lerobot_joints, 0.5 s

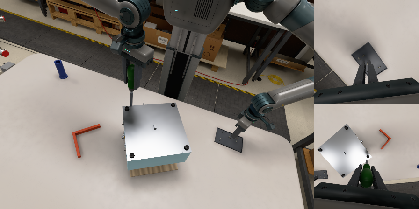R joints 98 32 -101 120 -87 81 102, 500 -110 343, 0 0 -100, -26 -97 0, 35. L joints 44 73 -93 123 47 -61 122, 342 412 48, 2 3 -100, 86 -51 1, 9. Torso joints 851. Base. Camera 932 75 805, -62 -11 -77, -32 94 13
{"right_j1.pos": 98.3, "right_j2.pos": 32.3, "right_j3.pos": -101.0, "right_j4.pos": 120.3, "right_j5.pos": -87.4, "right_j6.pos": 80.7, "right_j7.pos": 102.1, "right_grip.pos": 27, "left_j1.pos": 43.5, "left_j2.pos": 73.2, "left_j3.pos": -92.7, "left_j4.pos": 123.0, "left_j5.pos": 46.6, "left_j6.pos": -61.3, "left_j7.pos": 121.9, "left_grip.pos": 7, "t1.pos": 851.3, "forward.pos": 0.0, "left.pos": 0.0, "turn_left.pos": 0.0}

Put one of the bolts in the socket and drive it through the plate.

{"right_j1.pos": 98.2, "right_j2.pos": 32.1, "right_j3.pos": -101.1, "right_j4.pos": 120.7, "right_j5.pos": -87.9, "right_j6.pos": 80.6, "right_j7.pos": 102.8, "right_grip.pos": 19, "left_j1.pos": 43.5, "left_j2.pos": 73.2, "left_j3.pos": -92.7, "left_j4.pos": 123.0, "left_j5.pos": 46.6, "left_j6.pos": -61.3, "left_j7.pos": 121.8, "left_grip.pos": 8, "t1.pos": 851.3, "forward.pos": -0.1, "left.pos": 0.2, "turn_left.pos": 0.0}
